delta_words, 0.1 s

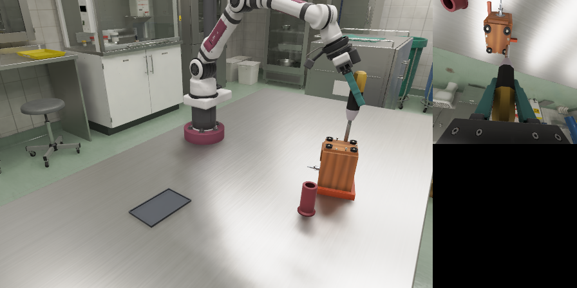R 397 251 821, 49 85 -18, 34 0 94, 34. Camera 530, 0 43 90, 100 0 0

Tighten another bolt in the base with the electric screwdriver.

R left 1 up 6 close 33
